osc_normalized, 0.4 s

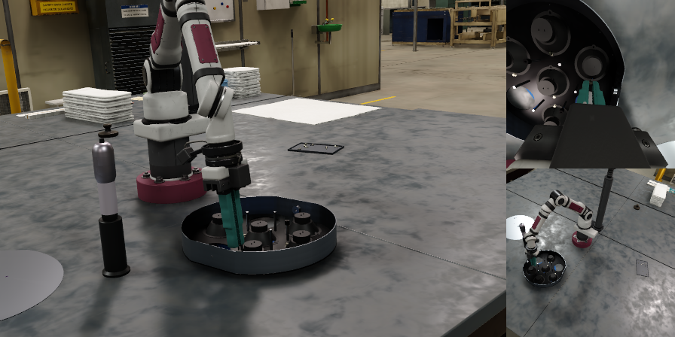R 423 -148 42, 11 2 -99, 21 -98 0, 6. Camera 1169 -741 435, -73 63 -27, 66 75 -5

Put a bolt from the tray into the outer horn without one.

[-0.014, 0.005, -0.054, 0.000, 0.000, 0.000, 0.91]
